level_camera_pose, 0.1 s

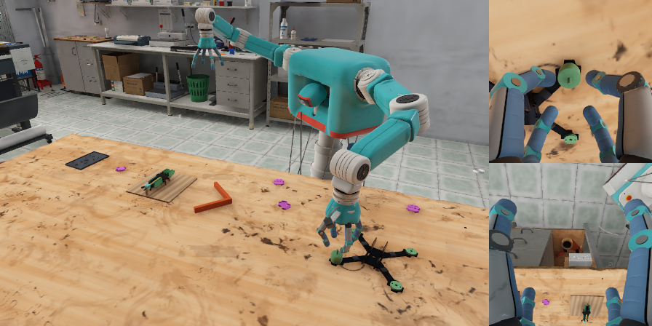R -174 302 1682, 1 100 1, 40 0 -92, 126, tips 0 -73 123, 72 0 123, 0 72 123, -72 0 123. L 242 568 708, 0 100 0, -99 0 -14, 46, tips 0 30 123, 29 0 123, 0 -29 123, -29 0 123. Base. Camera 635, 0 44 90, 100 0 0
R457575670501600501540500408126t500500500i500500500m500500500r500500500 L560642427500600500401500486046t500500500i500500500m500500500r500500500 B500500500

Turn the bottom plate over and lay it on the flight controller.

L561642427
